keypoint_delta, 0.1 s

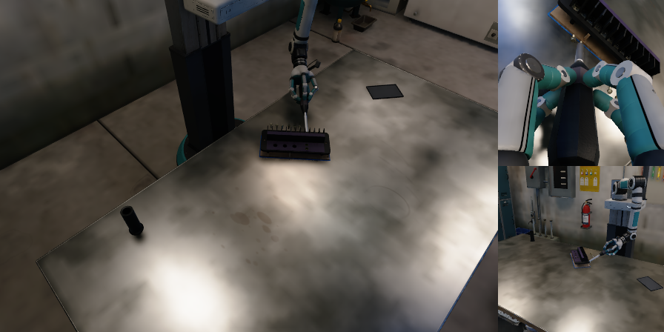R 224 892 1129, 5 46 -89, -96 28 9, 26, tips 0 -22 143, 17 -6 144, 8 17 143, -16 17 144, -23 -9 144. Base. Camera 973, -1 76 65, 100 1 0

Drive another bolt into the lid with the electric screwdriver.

R500500498486504502514496499t497524485i473511480m487474480r519465469l537515468 B500500500
